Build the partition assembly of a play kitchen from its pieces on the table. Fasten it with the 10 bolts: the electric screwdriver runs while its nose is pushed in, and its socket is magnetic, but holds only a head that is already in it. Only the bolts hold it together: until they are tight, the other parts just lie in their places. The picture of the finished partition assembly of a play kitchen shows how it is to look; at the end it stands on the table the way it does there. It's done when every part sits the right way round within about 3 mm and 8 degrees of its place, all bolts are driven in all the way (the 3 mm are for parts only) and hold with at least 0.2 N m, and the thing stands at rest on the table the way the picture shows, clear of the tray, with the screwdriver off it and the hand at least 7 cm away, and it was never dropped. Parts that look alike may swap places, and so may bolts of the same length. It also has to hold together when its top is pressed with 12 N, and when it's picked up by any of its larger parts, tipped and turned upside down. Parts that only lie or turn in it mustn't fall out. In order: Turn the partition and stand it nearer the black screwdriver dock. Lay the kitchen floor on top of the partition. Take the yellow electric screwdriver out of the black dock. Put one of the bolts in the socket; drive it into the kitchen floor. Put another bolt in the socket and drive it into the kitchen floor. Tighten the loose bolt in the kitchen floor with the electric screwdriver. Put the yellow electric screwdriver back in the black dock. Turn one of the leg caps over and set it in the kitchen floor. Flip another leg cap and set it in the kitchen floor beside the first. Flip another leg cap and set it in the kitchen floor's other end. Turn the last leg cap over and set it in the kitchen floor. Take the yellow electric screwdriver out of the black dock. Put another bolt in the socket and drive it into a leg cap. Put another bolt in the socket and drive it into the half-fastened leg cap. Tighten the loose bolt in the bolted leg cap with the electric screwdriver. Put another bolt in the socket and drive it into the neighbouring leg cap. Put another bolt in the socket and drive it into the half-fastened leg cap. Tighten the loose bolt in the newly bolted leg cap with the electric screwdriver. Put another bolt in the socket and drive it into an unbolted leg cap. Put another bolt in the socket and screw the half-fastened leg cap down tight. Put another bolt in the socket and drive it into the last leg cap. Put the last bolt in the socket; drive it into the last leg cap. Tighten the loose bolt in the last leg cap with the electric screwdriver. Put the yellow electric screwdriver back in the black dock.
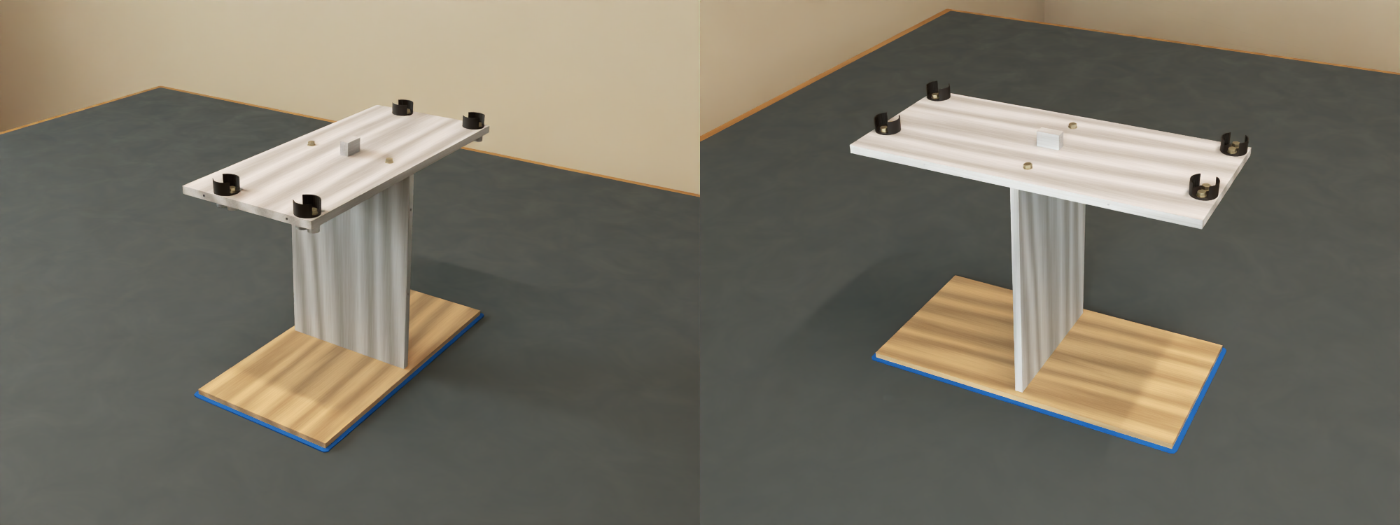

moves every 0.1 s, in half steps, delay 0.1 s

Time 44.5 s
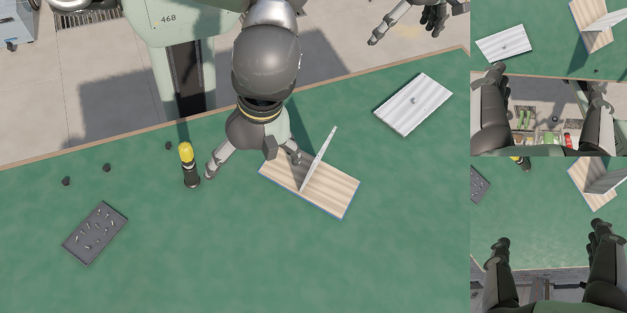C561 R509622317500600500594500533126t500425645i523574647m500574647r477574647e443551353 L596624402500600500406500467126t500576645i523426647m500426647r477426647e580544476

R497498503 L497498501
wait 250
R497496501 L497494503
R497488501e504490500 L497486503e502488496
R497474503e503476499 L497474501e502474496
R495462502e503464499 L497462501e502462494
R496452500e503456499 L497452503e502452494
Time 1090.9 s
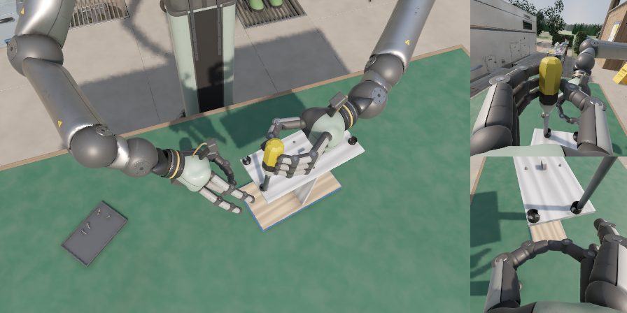C561 R501670333578561514527487405000t500492628i523577645m500504630r477578645e398624379 L521629324417499444444501583027t500524644i523479646m500480646r477480647e611606434

hold
hold
hold
hold
L500502504
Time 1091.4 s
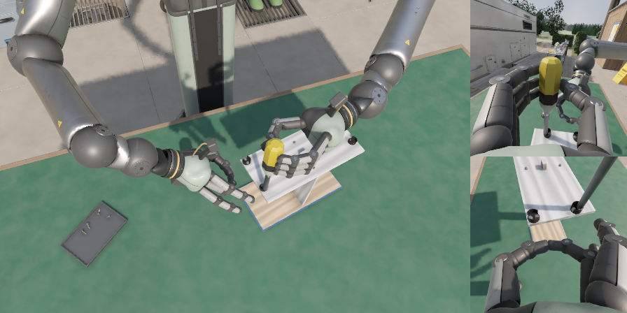C561 R501670333578561514527487405000t500492628i523577645m500504630r477578645e398624379 L521629324417499444444501583027t500524644i523479646m500480646r477480647e611606434

L500506504
Li500514495
L499506502
L499510502
L501512503
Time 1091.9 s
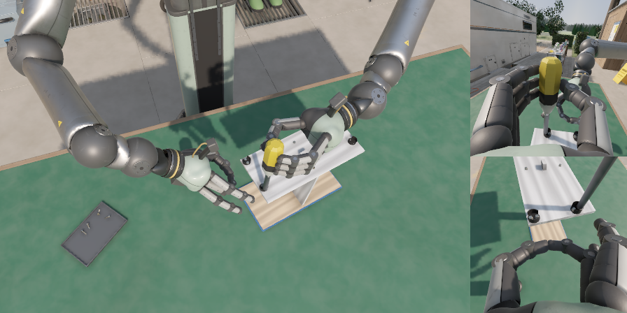C561 R501670333578561514527487405000t500492628i523577645m500504630r477578645e398624379 L521630324417498444444501583027t500524644i523479646m500480646r477480647e610606434

hold
hold
hold
L500508504
hold
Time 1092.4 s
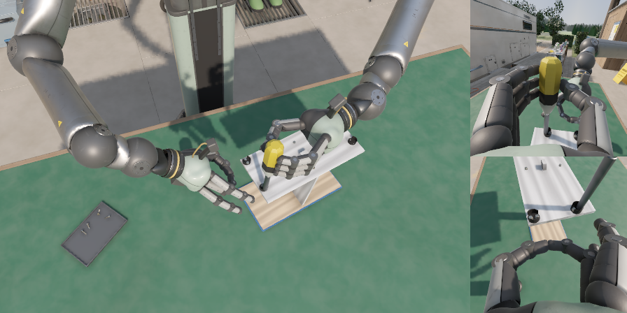C561 R501670333578561514527487405000t500492628i523577645m500504630r477578645e398624379 L521630324417498444444501583027t500524644i523479646m500480646r477480647e610607434

hold
hold
L499508502
hold
hold
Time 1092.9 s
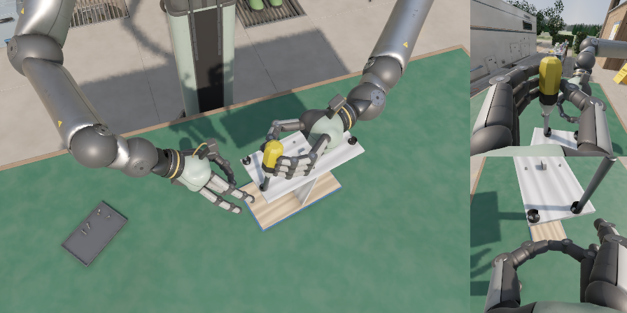C561 R501670333578561514527487405000t500492628i523577645m500504630r477578645e398624379 L520631324417498444444501583027t500524644i523479646m500480646r477480647e610607434

hold
hold
hold
L500508504
hold
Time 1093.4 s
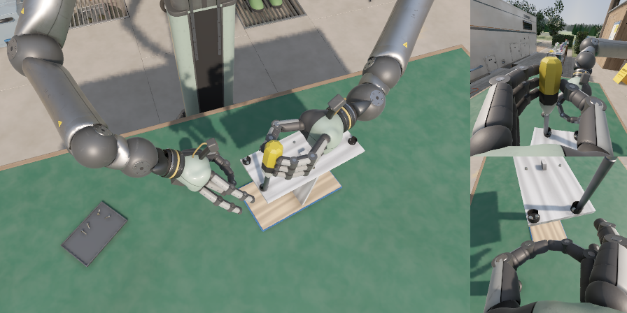C561 R501670333578561514527487405000t500492628i523577645m500504630r477578645e398624379 L520631324417498444444501583027t500524644i523479646m500480646r477480647e610607434

hold
Lm500513495
hold
hold
hold
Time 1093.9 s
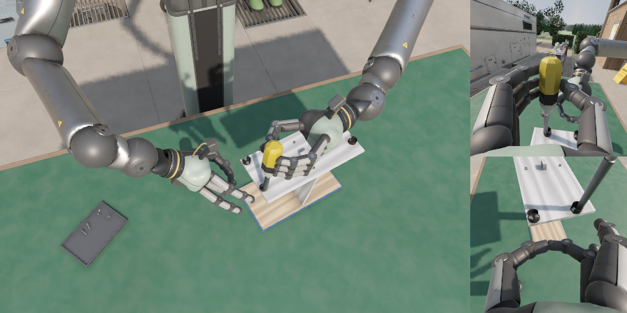C561 R501670333578561514527487405000t500492628i523577645m500504630r477578645e398624379 L520631324417498444444501583027t500524644i523479646m500480646r477480647e610607434

hold
L501508503
hold
Lm500512497r500512497
Lt500473489i500512497m500511497
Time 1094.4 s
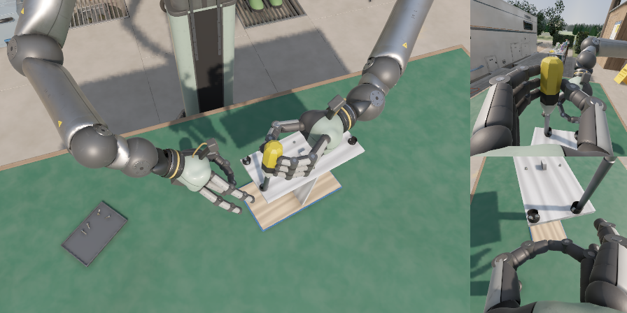C561 R501670333578561514527487405000t500492628i523577645m500504630r477578645e398624379 L521631324418498443443501582027t500525645i523480645m500481645r477481646e610607434

Li500513496
Lt500475490m500513496r500514496
hold
hold
hold
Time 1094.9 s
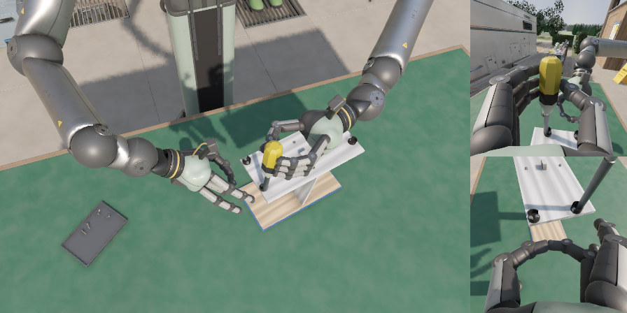C561 R501670333578561514527487405000t500492628i523577645m500504630r477578645e398624379 L520631324417498444444501583027t500524645i523479646m500480646r477480647e610607434

hold
hold
hold
hold
hold
hold
hold
Lr500514495
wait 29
R497500501499498502500i500502500m500493496r500501499 L500506504
R489502495497494501500t500501499i500510496m500498498r500510495 L499506506498500499500
R480504487495488502500t500496500i500517491m500505500r500514492e505476474 L498504510497500497500
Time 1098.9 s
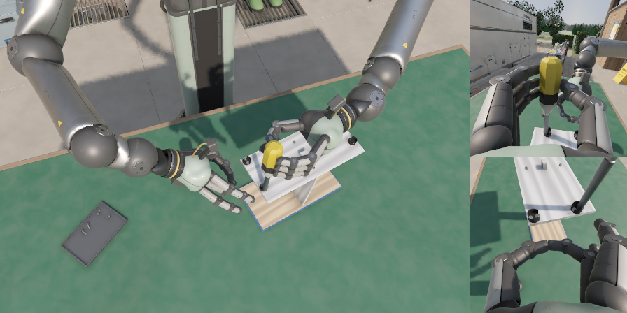C561 R501670333578562514528487405000t500492628i523578645m500504630r477578645e398624379 L520631324417498444444501583027t500524645i523479646m500480646r477480647e610607434

R467508477494478504500t500494500i500519487m500508500r500519489e507454455 L494502515493500495500
R454510471490470507500i500515489r500516489e512436442 L491502520488500493500
R443514466486464507500r500512491e520426439 L486504527481500488500
R436516467482460507500i500507494e531424439 L482504536476500485500
R430518470479458508500e537428444 L481508540472500484500
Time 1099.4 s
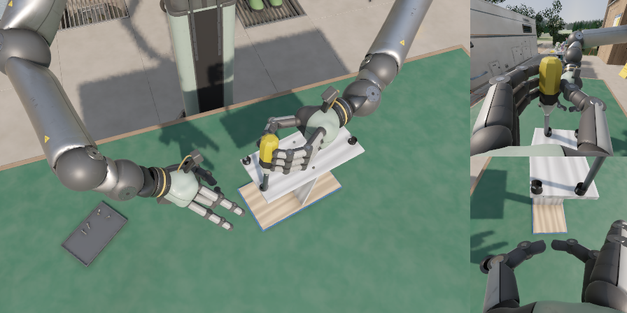C561 R489674325569567528553480417008t500486628i523600632m500512630r477600632e401607365 L518631329417497444444516581027t500524645i523479646m500480646r477480647e612606436

R430520476477458507500r500502498e541434452 L480510541470500483500
R430522480477458507500t500500501e539442460 L480512541472502484500
R428522484475456507500e534448467 L482510536475502487500
R429524488476456505500r500502498e526456474 L487506525482500490500
R427524492476456505500e521460483 L494496515490500493500e501494498
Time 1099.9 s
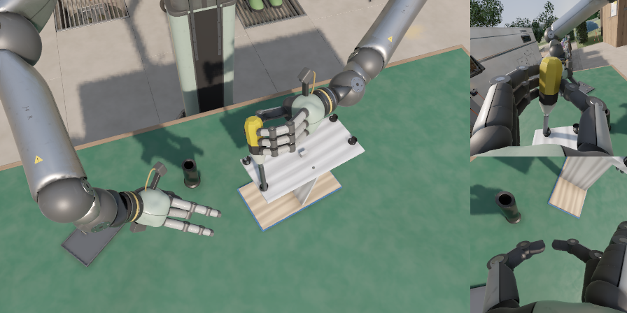C561 R471680319554576536579470447009t500486629i523603629m500513630r477601631e407594357 L513633338417495445448541575027t500524645i523480646m500480646r477480647e613607439

R424526493473456506500 L498486505498500499500
R425526496474456504500 L501476498505500504500
R428528499476456505500 L500474496512500507500
R429526497476456505500 L494472493516500509500
R431526498477456503500 L480484496518500510500
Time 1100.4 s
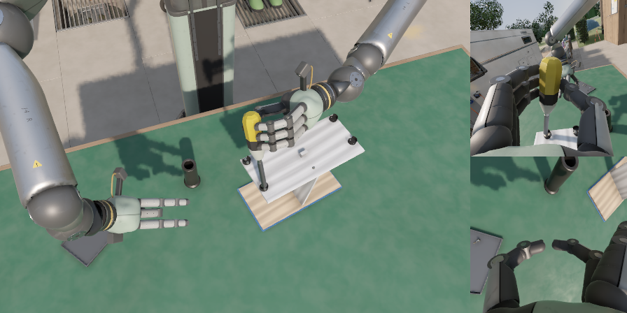C561 R450688316536586536593465491009t500486629i523603629m500513630r477601631e408587354 L512630338417496445448540575027t500524645i523479646m500480646r477480647e614606439

R430526496477456503500 L460498502520500509500
R431526494477456503500 L440512509522498510500
R427528497479454504500 L424524515522498510500e466528472
R427528497479454504500 L418534517523498508500
R428526495477456503500 L417536516525496507500
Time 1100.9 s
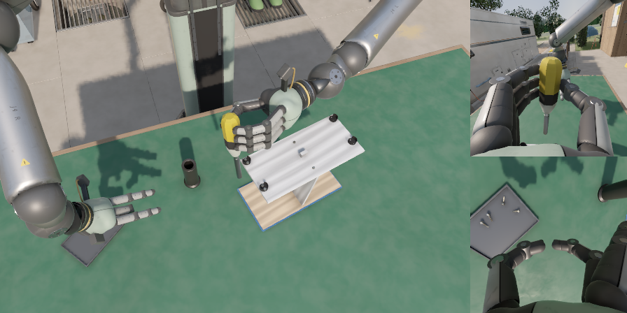C561 R430696314520594529587470538009t500486629i523603629m500513630r477601631e403585356 L500632338418499443444520581027t500524645i523479646m500480646r477480647e609610435

R426526494477456503500 L415540520527496508500
R428526495477456503500 L419538521525496507500e450534474
R434526497479458504500 L424540519524496504500
R444526497481464503500 L431538518523496503500
R460526498486474503500 L445534515520498504500
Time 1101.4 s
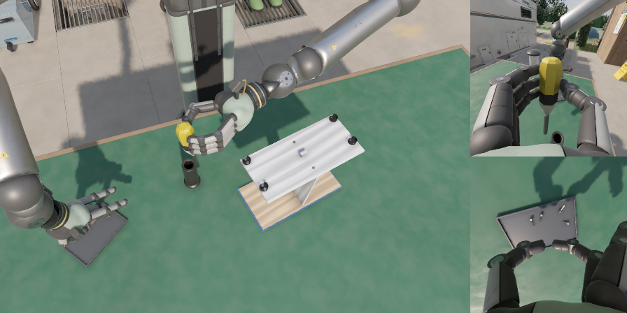C561 R410704312508599514564484575009t500486629i523603629m500513630r477601631e394584360 L477643342419509441441497581027t500524645i523479646m500480646r477480647e596620428

R476520500490484502500 L465524511514498504500
R490514502495492502500 L482514507
R498508504 L492506508502500501500
R501502503
R501498503500500500500 L501498503
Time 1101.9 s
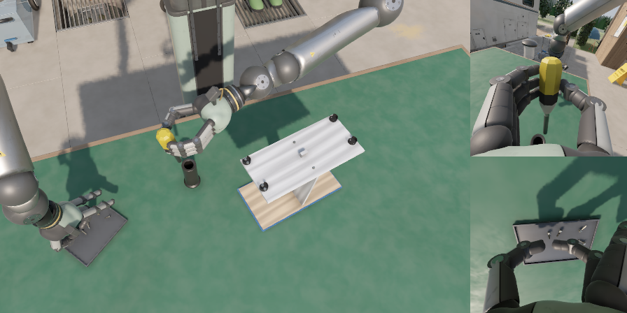C561 R403710311505600508552491585009t500486629i523603629m500513630r477601631e392586361 L467650345420513441440486579027t500524645i523479646m500480646r477480647e589625427

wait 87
Li500513496
hold
hold
hold
hold
hold
hold
hold
hold
hold
hold
hold
hold
hold
hold
hold
hold
R501498503
R501506503
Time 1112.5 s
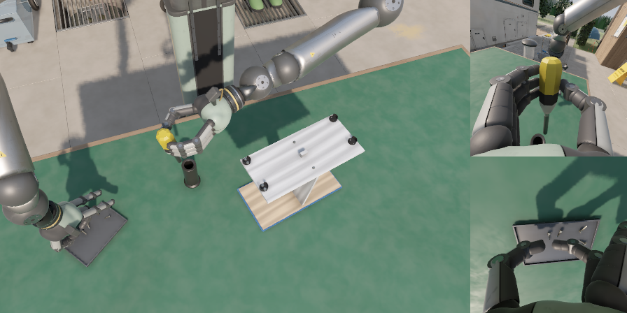C561 R403710311505600508552491585009t500486629i523603629m500513630r477601631e392586361 L467650344420513442440487579027t500524645i523479646m500480646r477480647e588625427

R503518503
R503520503
R503516503
R502508501
R503504503
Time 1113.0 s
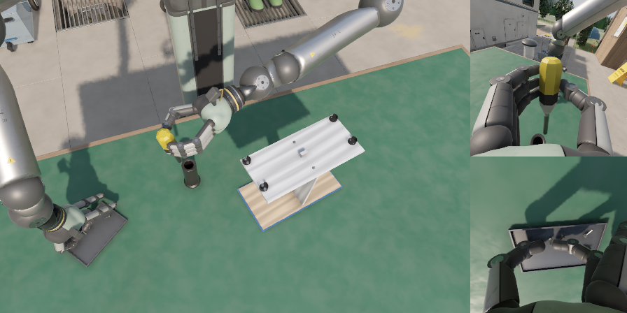C561 R404715311505600508552490585009t500486629i523603629m500513630r477601631e394589361 L467650344420513441440487579027t500524645i523479646m500480646r477480647e588625427

hold
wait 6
R501498503
R501500503
R501500503
R501502503
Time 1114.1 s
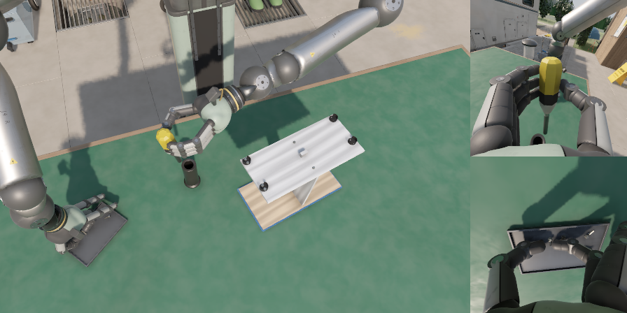C561 R404715311505600508552491585009t500486629i523603629m500513630r477601631e395590361 L467650344420513441440487579027t500524645i523479646m500480646r477480647e588625427

hold
hold
R502502505t500501501m500498500r500502498
Rt500504501m500495500
hold
Rm500495500
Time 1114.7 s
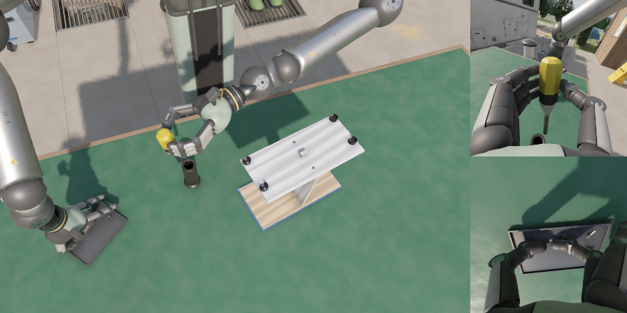C561 R404716311505600508552491585002t500490628i523603629m500509631r477600631e395591361 L467650344420513442440487579027t500524645i523479646m500480646r477480647e588625427

Rt500503501m500495500
R502502505t500503501
Rt500500501m500499500
R502504505t500499500i500499500m500497498r500502498
Rt500501499i500497502m500495497r500499500
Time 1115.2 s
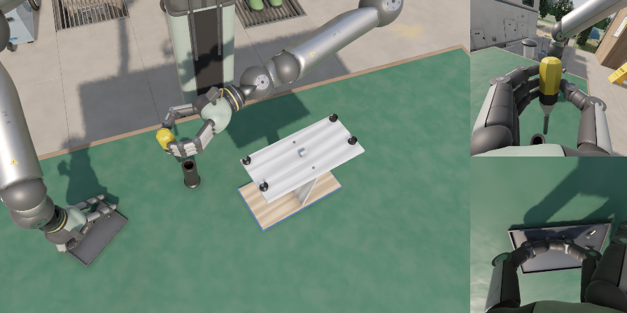C561 R404715311505600508552491585000t500492628i523603629m500507631r477600631e395591361 L467650345420513442440487579027t500524645i523479646m500480646r477480647e588625427

Ri500495504m500495497r500498502
Ri500497503r500497502
Ri500499501m500494497r500498501
Rt500502499i500498501r500497502
Rt500503499i500496503m500493496r500497502
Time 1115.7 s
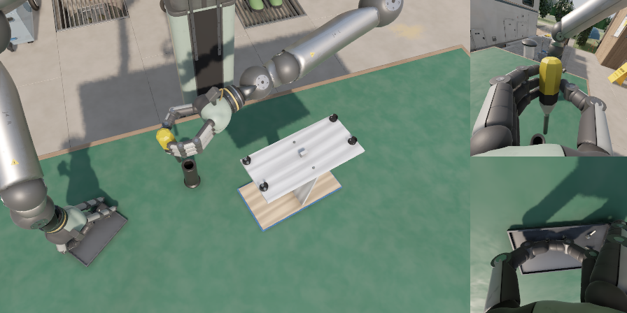C561 R404716311505600508552491585000t500491628i523596635m500506630r477594636e395591361 L467650345420513441440487579027t500524645i523479646m500480646r477480647e588625427

R500504504i500495503m500493496r500497502
Ri500493505r500496503
hold
Ri500493504
Ri500493504
Ri500493504r500496503e491542520
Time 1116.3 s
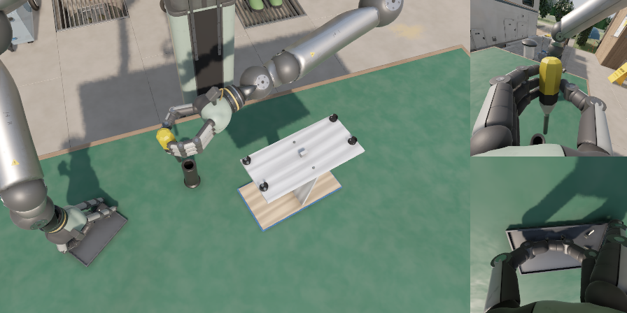C561 R404716311506599509552489585000t500491628i523593637m500506630r477593638e396591360 L467650345420513441440487579027t500524645i523479646m500480646r477480647e588625427

hold
hold
R497504503t500504498i500493504
R498500504
R498498504
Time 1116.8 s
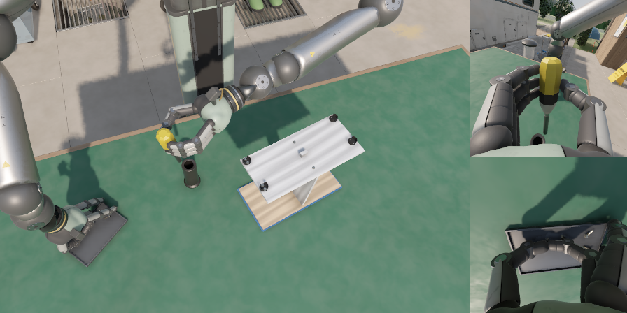C561 R404716311506599509552489585000t500491628i523592638m500506630r477592638e394596363 L467650345420513441440487579027t500524645i523479646m500480646r477480647e588625427

R497496501i500493504
R497490501
R499482502i500493504
R499472502i500493504
R501464503i500494503m500494497
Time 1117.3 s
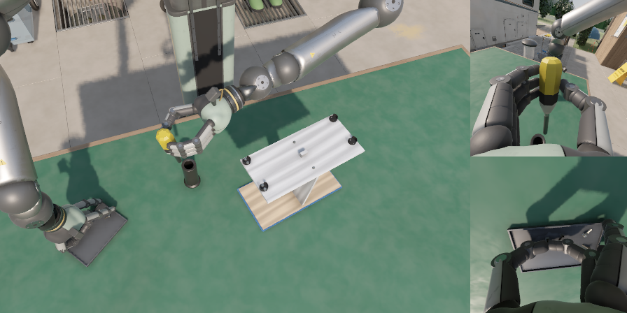C561 R404714311505600508552490585000t500491628i523585641m500505630r477589640e392594363 L467650344420513442440487579027t500524645i523479646m500480646r477480647e589625427

R500472504t500502499i500498501m500496499r500502499
Ri500503499r500504497
Ri500505497
Rt500503498i500505497r500504497
Ri500504498r500504497
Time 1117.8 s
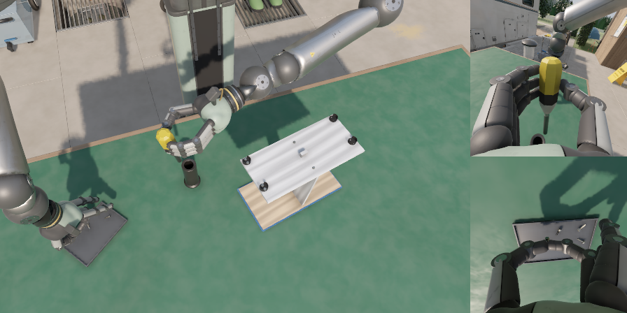C561 R404709311505600508552491585000t500491628i523584642m500505630r477590639e389591364 L467650344420513441440487579027t500524645i523479646m500480646r477480647e589625427

R501496503
Ri500502499r500504497
Rr500504497
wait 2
Rt500504498
hold
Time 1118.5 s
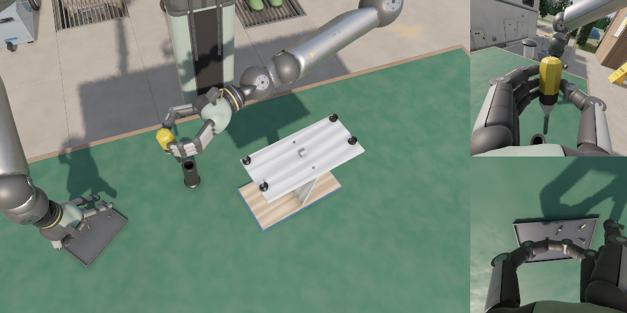C561 R404709311505600508552491585000t500492628i523588640m500504630r477592638e389591364 L467650344420513441440487579027t500524645i523479646m500480646r477480647e589625427

hold
hold
hold
hold
Rt500503498
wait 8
Rm500497499
hold
hold
hold
